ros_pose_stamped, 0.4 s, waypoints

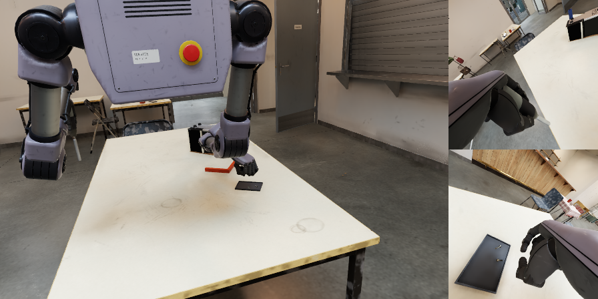R 370 -318 72, 0 0 -100, -68 -73 0, 2, tips 16 34 109, 22 58 109, 5 44 74, -11 40 66, -27 37 60. L 479 327 366, 0 0 -100, -100 0 0, 25, tips 15 -21 124, 22 -62 125, 5 -60 125, -12 -43 56, -28 -40 51. Base. Camera -688 54 591, 91 -24 -33, -28 -96 -7
right_pose: {position: {x: 0.3696, y: -0.3181, z: 0.0717}, orientation: {x: 0.930, y: -0.367, z: 0.000, w: 0.000}}
right_gripper: {position: 0.0016}
right_thumb: {thumb_x: 0.0156, thumb_y: 0.0344, thumb_z: 0.1085}
right_index: {index_x: 0.0219, index_y: 0.0582, index_z: 0.1094}
right_middle: {middle_x: 0.0050, middle_y: 0.0438, middle_z: 0.0741}
right_ring: {ring_x: -0.0113, ring_y: 0.0400, ring_z: 0.0657}
right_little: {little_x: -0.0270, little_y: 0.0374, little_z: 0.0596}
left_pose: {position: {x: 0.4790, y: 0.3270, z: 0.3660}, orientation: {x: 0.708, y: -0.706, z: 0.001, w: 0.001}}
left_gripper: {position: 0.0251}
left_thumb: {thumb_x: 0.0150, thumb_y: -0.0209, thumb_z: 0.1242}
left_index: {index_x: 0.0218, index_y: -0.0618, index_z: 0.1249}
left_middle: {middle_x: 0.0050, middle_y: -0.0603, middle_z: 0.1251}
left_ring: {ring_x: -0.0118, ring_y: -0.0426, ring_z: 0.0556}
left_little: {little_x: -0.0277, little_y: -0.0401, little_z: 0.0505}
base: {forward: 0.0000, left: 0.0000, turn_left: 0.000}

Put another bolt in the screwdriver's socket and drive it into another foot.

right_pose: {position: {x: 0.3697, y: -0.3168, z: 0.0715}, orientation: {x: 0.930, y: -0.367, z: -0.001, w: 0.000}}
right_gripper: {position: 0.0017}
right_thumb: {thumb_x: 0.0158, thumb_y: 0.0345, thumb_z: 0.1086}
right_index: {index_x: 0.0217, index_y: 0.0574, index_z: 0.1093}
right_middle: {middle_x: 0.0050, middle_y: 0.0434, middle_z: 0.0734}
right_ring: {ring_x: -0.0115, ring_y: 0.0399, ring_z: 0.0655}
right_little: {little_x: -0.0272, little_y: 0.0373, little_z: 0.0593}
left_pose: {position: {x: 0.4792, y: 0.3278, z: 0.3670}, orientation: {x: 0.708, y: -0.706, z: 0.001, w: 0.001}}
left_gripper: {position: 0.0104}
left_thumb: {thumb_x: 0.0192, thumb_y: -0.0619, thumb_z: 0.1081}
left_index: {index_x: 0.0198, index_y: -0.0416, index_z: 0.1160}
left_middle: {middle_x: 0.0050, middle_y: -0.0403, middle_z: 0.1141}
left_ring: {ring_x: -0.0116, ring_y: -0.0421, ring_z: 0.0556}
left_little: {little_x: -0.0274, little_y: -0.0396, little_z: 0.0510}
base: {forward: -0.0001, left: 0.0006, turn_left: 0.000}
